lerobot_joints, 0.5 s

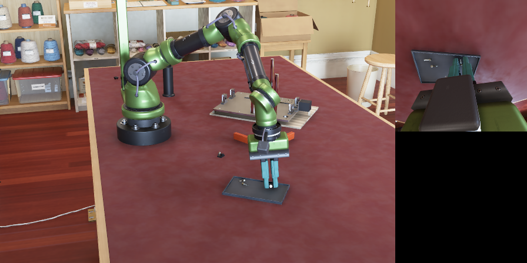R joints 24 60 -58 88 -98 -74 28, 263 -427 18, 10 -3 -99, 96 -25 10, 11. Camera -162 -1522 617, 20 91 -37, 98 -22 -1
{"j1.pos": 24.3, "j2.pos": 60.1, "j3.pos": -57.7, "j4.pos": 87.6, "j5.pos": -97.8, "j6.pos": -73.8, "j7.pos": 27.7, "grip.pos": 12}

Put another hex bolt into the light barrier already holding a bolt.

{"j1.pos": 24.4, "j2.pos": 60.3, "j3.pos": -57.7, "j4.pos": 87.7, "j5.pos": -97.7, "j6.pos": -73.6, "j7.pos": 27.5, "grip.pos": 10}
